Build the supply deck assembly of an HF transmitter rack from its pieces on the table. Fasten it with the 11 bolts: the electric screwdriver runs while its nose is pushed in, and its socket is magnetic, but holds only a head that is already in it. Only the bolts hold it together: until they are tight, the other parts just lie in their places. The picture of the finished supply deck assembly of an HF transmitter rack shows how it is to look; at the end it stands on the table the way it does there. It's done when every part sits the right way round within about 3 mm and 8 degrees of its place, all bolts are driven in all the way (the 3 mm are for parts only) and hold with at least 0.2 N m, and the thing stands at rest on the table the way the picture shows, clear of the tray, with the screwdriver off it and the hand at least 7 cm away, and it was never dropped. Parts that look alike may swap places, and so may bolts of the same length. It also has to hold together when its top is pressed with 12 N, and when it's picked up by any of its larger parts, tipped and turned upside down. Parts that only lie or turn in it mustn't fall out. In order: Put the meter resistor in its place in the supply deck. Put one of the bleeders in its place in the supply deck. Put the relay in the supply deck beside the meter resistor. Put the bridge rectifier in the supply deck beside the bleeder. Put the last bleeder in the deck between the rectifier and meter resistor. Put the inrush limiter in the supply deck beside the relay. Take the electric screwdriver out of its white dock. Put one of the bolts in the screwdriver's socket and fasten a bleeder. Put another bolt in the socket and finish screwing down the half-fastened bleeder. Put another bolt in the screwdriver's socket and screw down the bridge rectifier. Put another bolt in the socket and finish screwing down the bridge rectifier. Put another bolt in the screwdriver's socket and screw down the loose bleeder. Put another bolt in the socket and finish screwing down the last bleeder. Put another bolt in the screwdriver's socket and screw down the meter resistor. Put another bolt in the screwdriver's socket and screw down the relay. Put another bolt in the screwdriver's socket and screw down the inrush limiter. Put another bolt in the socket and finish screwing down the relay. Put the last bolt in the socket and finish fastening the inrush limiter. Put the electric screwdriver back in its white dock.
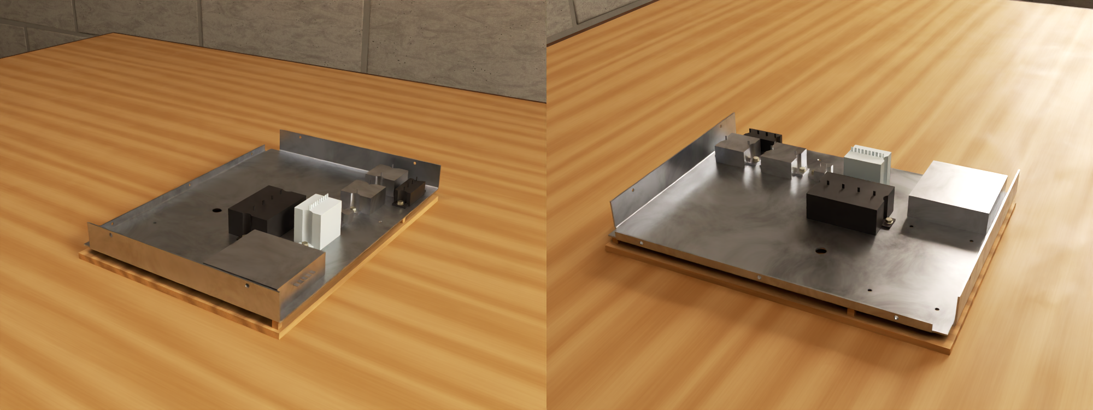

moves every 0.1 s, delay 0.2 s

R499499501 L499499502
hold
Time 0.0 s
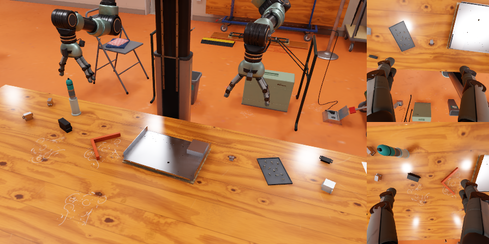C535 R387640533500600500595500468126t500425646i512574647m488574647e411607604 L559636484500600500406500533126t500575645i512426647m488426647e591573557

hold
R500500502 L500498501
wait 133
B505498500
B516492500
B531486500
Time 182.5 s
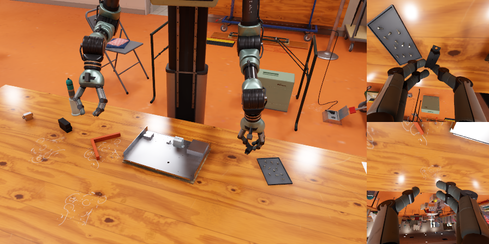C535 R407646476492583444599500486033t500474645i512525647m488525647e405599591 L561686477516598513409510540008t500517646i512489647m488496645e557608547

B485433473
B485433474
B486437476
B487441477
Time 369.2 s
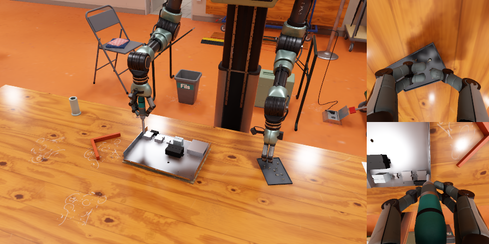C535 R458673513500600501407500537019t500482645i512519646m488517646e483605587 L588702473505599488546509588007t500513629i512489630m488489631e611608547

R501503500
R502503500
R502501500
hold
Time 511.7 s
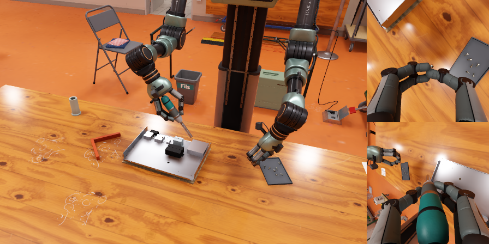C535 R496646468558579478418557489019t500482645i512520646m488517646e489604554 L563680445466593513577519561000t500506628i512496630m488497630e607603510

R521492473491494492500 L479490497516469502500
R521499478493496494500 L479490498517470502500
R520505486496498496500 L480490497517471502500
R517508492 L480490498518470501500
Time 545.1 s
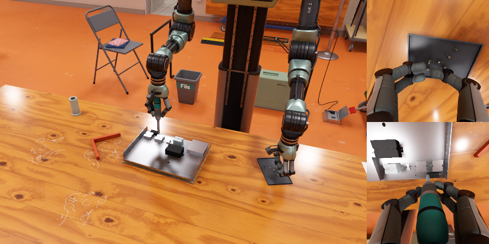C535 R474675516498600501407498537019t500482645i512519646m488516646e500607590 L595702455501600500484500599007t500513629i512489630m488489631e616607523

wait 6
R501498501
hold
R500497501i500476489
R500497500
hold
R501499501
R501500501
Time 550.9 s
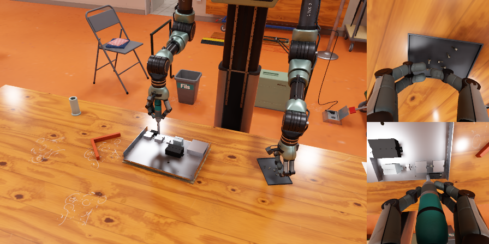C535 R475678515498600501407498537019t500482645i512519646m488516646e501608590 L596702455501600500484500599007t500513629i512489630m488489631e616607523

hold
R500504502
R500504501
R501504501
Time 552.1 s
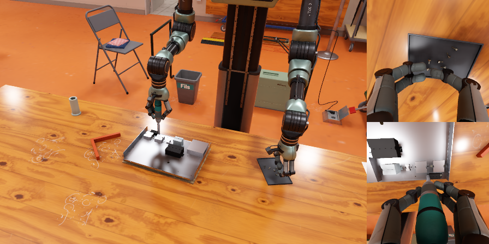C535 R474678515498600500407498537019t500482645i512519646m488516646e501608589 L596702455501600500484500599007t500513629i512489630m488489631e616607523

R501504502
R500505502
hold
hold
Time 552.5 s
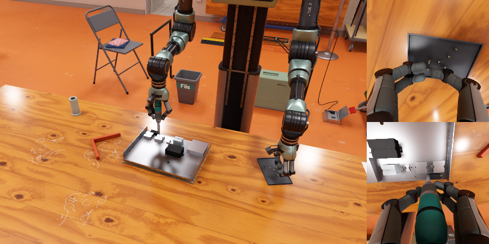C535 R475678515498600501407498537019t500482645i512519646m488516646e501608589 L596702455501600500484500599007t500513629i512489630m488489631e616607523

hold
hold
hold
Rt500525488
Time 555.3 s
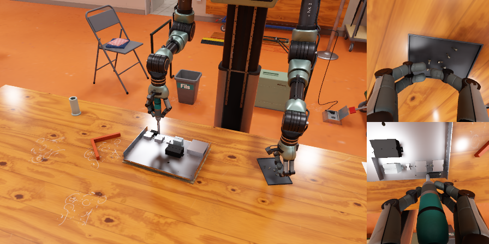C535 R474676516498600501407498537019t500482645i512520646m488516646e501607590 L595702455501600500484500599007t500513629i512489630m488489631e616607524

hold
R501498501
R501491501
R501484501
R500478501
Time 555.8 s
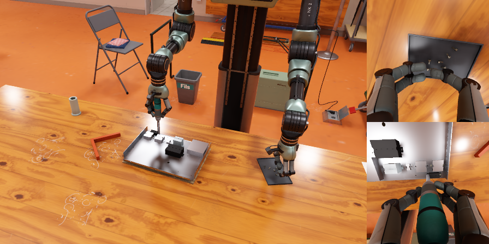C535 R475675516498600501407498537019t500482645i512520646m488516646e501607590 L595702455501600500484500599007t500513629i512489630m488489631e616607523

R500476501
R500478501
R501483501
R501490501
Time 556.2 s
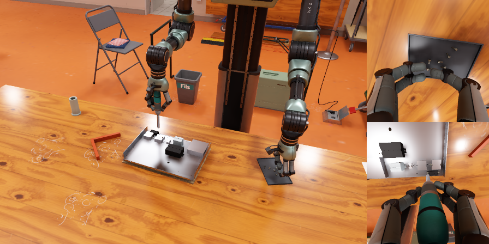C535 R474666516498600501407498537019t500482645i512520646m488516646e500607591 L595702455501600500484500599007t500513629i512489630m488489631e616607523

hold
hold
hold
hold
hold
hold
hold
hold
hold
hold
hold
hold
hold
hold
hold
Rm500483493
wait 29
Rt500524488
hold
hold
hold
hold
hold
hold
hold
L500500501
L500507502500502500500
L500515502500503500500
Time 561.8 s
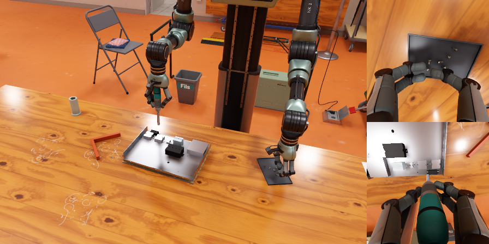C535 R475664516498600501407498537019t500482645i512520646m488516646e500607591 L595702455501600500484500599007t500513629i512489630m488489631e616607523

L501515502
L500510501500501500500
L500504501
R500498501
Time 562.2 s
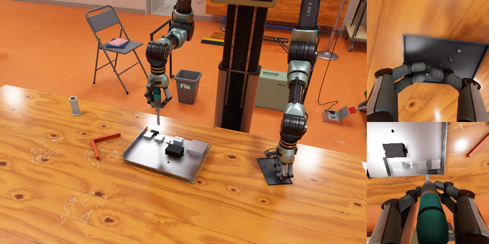C535 R474664516498600501407498537019t500482645i512520646m488516646e500607591 L595707456501600500487500599007t500513629i512489630m488489631e614607520

hold
hold
hold
hold
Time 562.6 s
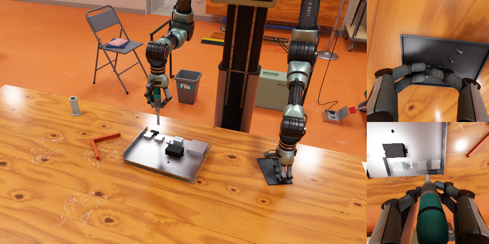C535 R474664516498600501407498537019t500482645i512520646m488516646e499607591 L595708456501600500487500599007t500513629i512489630m488489631e614607520

L501500500
hold
L502500500
hold
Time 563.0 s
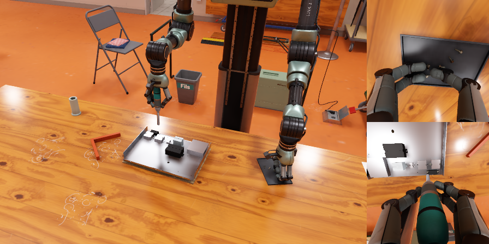C535 R474663516498600501407498537019t500482645i512520646m488516646e499607591 L595708456501600500487500599007t500513629i512489630m488489630e614607520

Lt500495500i500504500m500505500
hold
Lt500495500i500504500m500505500
Lt500496500i500504500m500504500
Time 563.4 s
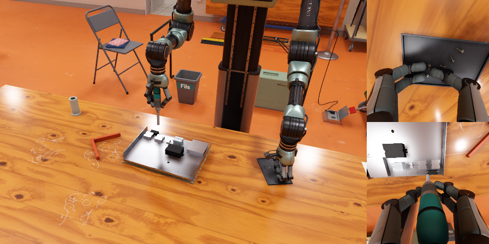C535 R474664516498600501407498537019t500482645i512520646m488516646e499607591 L596708455501600500487500599003t500510629i512490630m488491630e614607520

Lt500501500i500501500m500501500
Lt500499499i500502499m500502499
L500500501t500496497i500503498m500503498
L500500501m500504498
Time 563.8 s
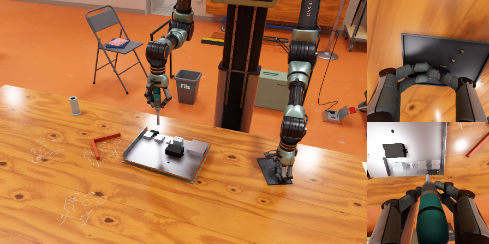C535 R474664516498600501407498537019t500482645i512520646m488516646e499607591 L596708455501600500487500599000t500507629i512494630m488495630e614607520

Li500502499m500503499
Lt500499500i500501500m500501500
hold
hold
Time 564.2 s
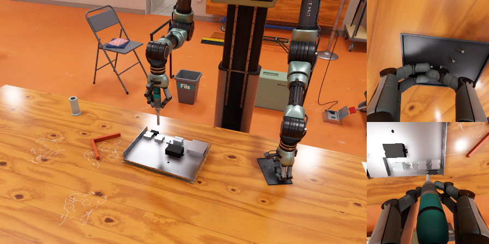C535 R474663516498600501407498537019t500482645i512520646m488516646e499607591 L596709455501600500487500599000t500505628i512495629m488497629e614607520

hold
hold
hold
hold
hold
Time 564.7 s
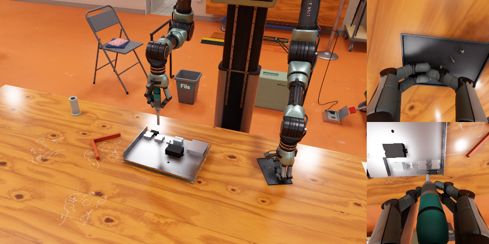C535 R474663516498600501407498537019t500482645i512520646m488516646e499607591 L596708455501600500487500599000t500505628i512495629m488496629e614607520

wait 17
R501498500 L500498501
R505495492499498497500 L500490501
R509492481497495493500 L500479501
R514488470495492489500 L499467500500500501500
R518485463494490486500 L494460499501499503500
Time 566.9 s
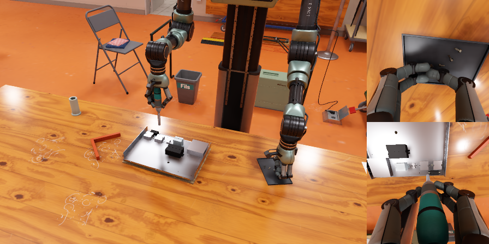C535 R476662512503600499406503534019t500482645i512520646m488516646e499608588 L595704455501600500487500599000t500505628i512495629m488496630e615607523

R521483458492488484500 L480464495503495507500
R522482456491488483500 L465473491505491511500
R522481455490488483500 L456478488507490514500
R521482456489489483500 L455479488507490515500
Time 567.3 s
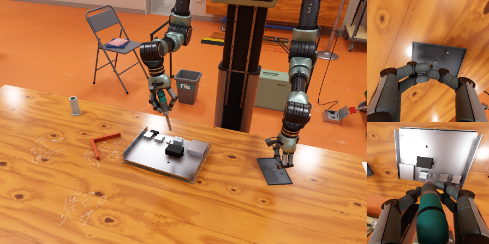C535 R484657496523597492405524519019t500482645i512520646m488516646e496608578 L589691454493600503482496598000t500505628i512495629m488496630e617608526

R522482455488489483500 L454479488507490515500
R522482456487490484500 L455480489508490515500
R522481456486490485500 L455480489508491514500
R522482455486490485500 L454480489508491514500
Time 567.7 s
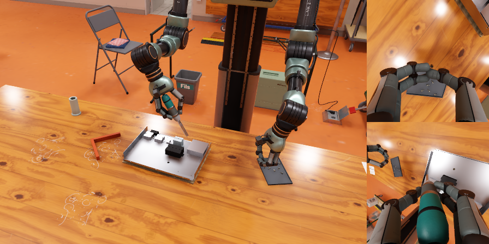C535 R494650476548586483412548497019t500482645i512520646m488516646e492607563 L569683449472595510470481594000t500505628i512495629m488496630e611606517

R523488458487492486500t500524489 L456480490509492514500
R525494463489494488500 L457480490509492514500
R525502475493496492500 L463483491508493512500
R520508488 L472487494506495509500
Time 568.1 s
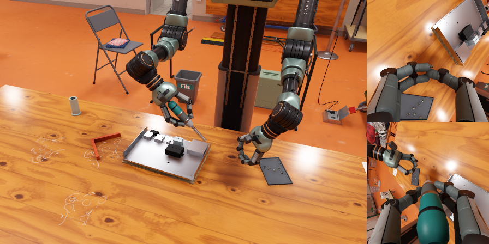C535 R505644455569568475428564474019t500482645i512520646m488516646e491601545 L547673444449584518464460585000t500505628i512495629m488496630e602601505

R514508497 L482489497504497506500
L491493499502498503500
R502500502 L496496501501499502500
R502500501 L497497501
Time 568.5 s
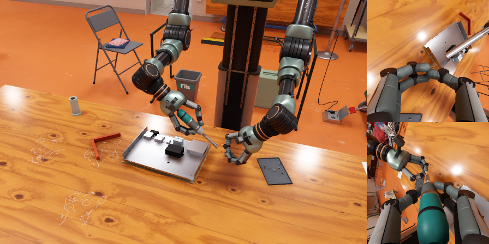C535 R511646451571566475430565471019t500482645i512520646m488516646e494600542 L538669441441578521464451579000t500505628i512495629m488496630e599598501

R503501500 L498498500
L499499500
R502500500 L499499501500500501500
L499498501
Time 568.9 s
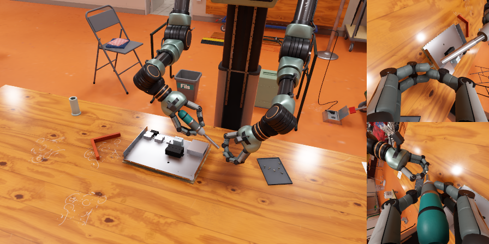C535 R512647451571566475430565472019t500482645i512520646m488516646e495600542 L537669441440577521464451579000t500505628i512495629m488496630e599597500

R501499501
hold
hold
hold
hold
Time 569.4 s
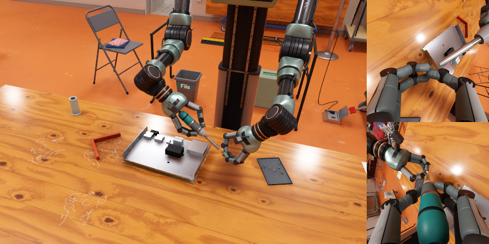C535 R512648451571566475430565472019t500482645i512520646m488516646e495600542 L536669441439577521464450579000t500505628i512495629m488496630e599597500

hold
L500499502
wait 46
R502498499
R503498496
R504498495m500482492
R504498496
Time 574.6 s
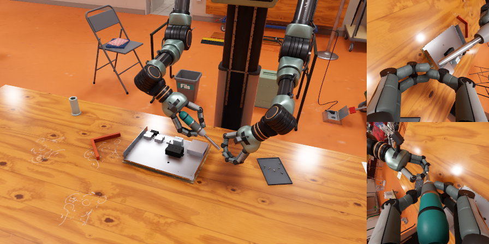C535 R513647450571566475430565472019t500482645i512520646m488516646e495600541 L536669441439577521464450579000t500505628i512495629m488496630e598597500

R504499498
R503499499 L501498501
R502500500498499500500
R502499501497498501500
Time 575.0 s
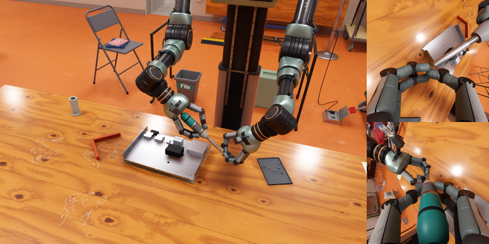C535 R514648448571566475430565472019t500482645i512520646m488516646e496599539 L536669441439577521465450579000t500505628i512495629m488496630e599597500

R501499501494495502500
R501499501490492504500
R500500501485488505500
R500499501482484506500
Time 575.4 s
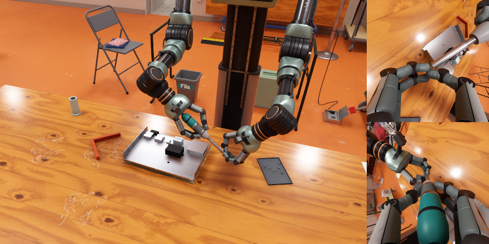C535 R515648448571566474430560461019t500482645i512520646m488516646e496599539 L536669441439577521464450579000t500505628i512495629m488496630e599597500

R499499501480482507500
R500499501480482507500
R500500502480482507500
R499500502479482507500
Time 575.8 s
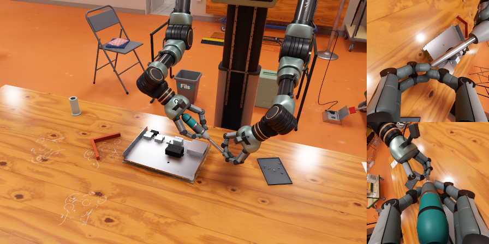C535 R515648448571565473437541434019t500482645i512520646m488516646e496599539 L536669441439577521464450579000t500505628i512495629m488496630e599597500

R499500502479482507500
R499500500480482507500
R499499499479482507500
R500498499479482507500
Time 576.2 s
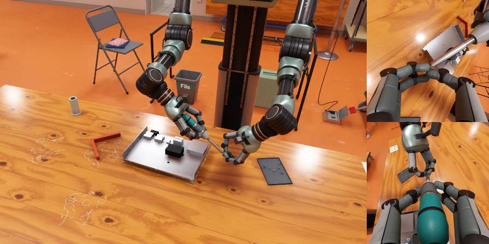C535 R514649448572564473459508409019t500482645i512520646m488516646e496599539 L536669441439577521464450579000t500505628i512495629m488496630e599597500

R501498500479482507500
R501498501479481507500
R500499501479482507500
R500499500479482507500m500483493
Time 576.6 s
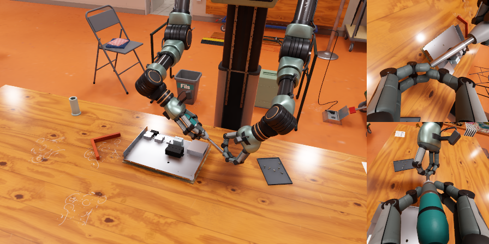C535 R514649447573563473485476404019t500482645i512520646m488516646e495599539 L536669441439577521464450579000t500505628i512495629m488496630e599597500

R500499500480483506500
R501499500482484506500
R501499500485487505500
R501498501490491504500
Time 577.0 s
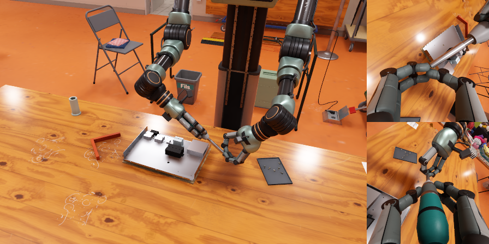C535 R514649447573562473512449415019t500482645i512520646m488516646e494598538 L536669441439577521464450579000t500505628i512495629m488496630e599597500

R501498501494495502500
hold
hold
hold
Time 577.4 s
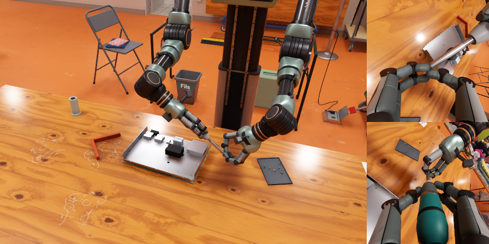C535 R514649446574562474522442422019t500482645i512520646m488516646e494598537 L536669441439577521464450579000t500505628i512495629m488496630e599597500

hold
hold
hold
hold
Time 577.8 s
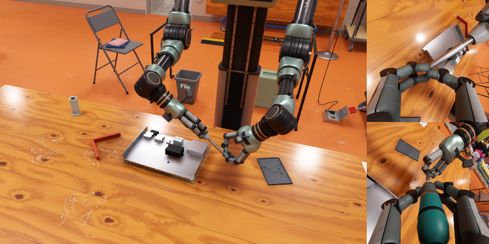C535 R514649446574562474521442422019t500482645i512520646m488516646e494598537 L536669441439576521465450579000t500505628i512495630m488496630e599597500

Li500501500
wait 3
Lt500499500
Lt500500501
R500498502502502499500
R499498502515513495500 Lm500501500
R499497503529526490500
R499496504535532488500
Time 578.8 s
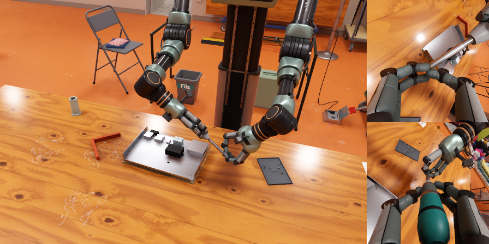C535 R514649447573563474514449415019t500482645i512520646m488516646e494598537 L536669441439576521465450579000t500505629i512495630m488496630e599597500

R498495504537533487500
R498495504537533487500 Lt500499499
R497494504538533487500
R497494504537532488500
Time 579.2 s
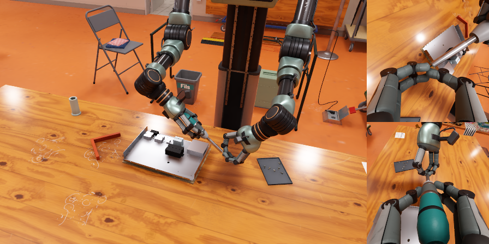C535 R513648448572564473464501407019t500482645i512520646m488516646e495599539 L536669441439577521465450579000t500506629i512495630m488496630e599597500

R497494504537533488500
R499497506537533488500
R500499509534531488500
R501499507522520492500
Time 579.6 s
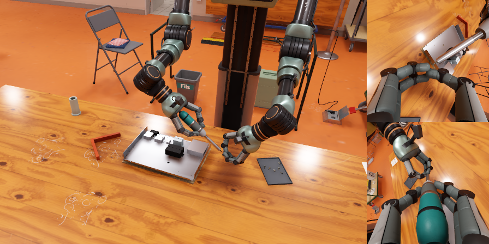C535 R512646449571565473435547440019t500482645i512520646m488516646e495600540 L536669441439577521464450579000t500505629i512496630m488496630e599597500

L500499502
hold
hold
hold
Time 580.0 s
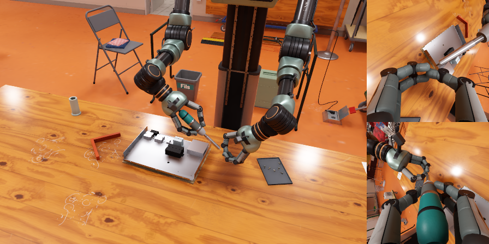C535 R512647451571565474430565471019t500482645i512520646m488516646e495601542 L536669441439577521464450579000t500505629i512496630m488496630e598597500

hold
hold
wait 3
R500498501501500500500
hold
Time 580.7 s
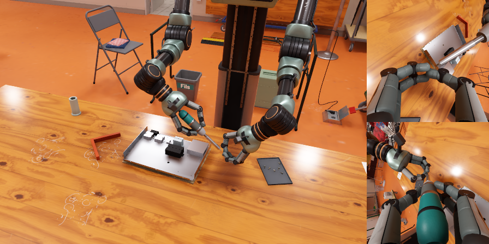C535 R512647451571565474430565471019t500482645i512520646m488516646e495601542 L536669441439577521464450579000t500505629i512496630m488496630e598597500

hold
hold
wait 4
R500499502
hold
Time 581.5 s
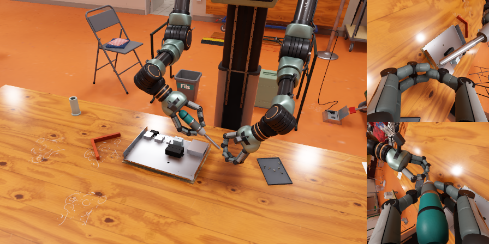C535 R512647451571566474430565472019t500482645i512520646m488516646e495600542 L536669441439577521464450579000t500505629i512496630m488496630e598597500

hold
hold
hold
hold
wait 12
